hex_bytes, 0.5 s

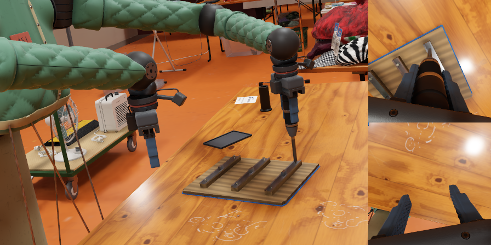R -140 434 1206, 0 100 0, 13 0 -99, 60. L 230 472 1482, 0 100 1, 29 1 -96, 35. Camera 635, -4 29 96, 99 15 0

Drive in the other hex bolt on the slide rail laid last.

80080080080080080074B8077FD816800800800C56
